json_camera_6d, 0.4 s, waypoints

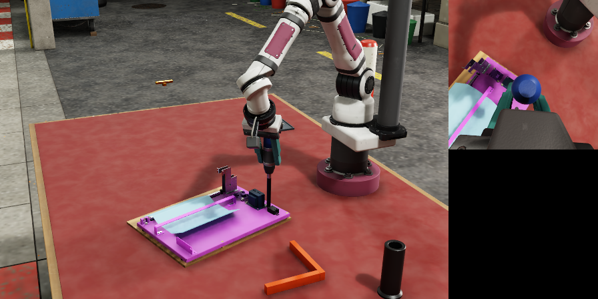R 106 22 1341, 19 64 74, 93 13 -34, 29. Camera 1456, -2 -92 -38
{"arm": {"position": [0.106, 0.022, 1.341], "rotation": [0.315, -0.757, 0.573, 0.931, 0.127, -0.343], "gripper": 0.029}}

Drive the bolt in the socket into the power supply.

{"arm": {"position": [0.105, 0.022, 1.341], "rotation": [0.314, -0.757, 0.573, 0.931, 0.127, -0.343], "gripper": 0.000}}
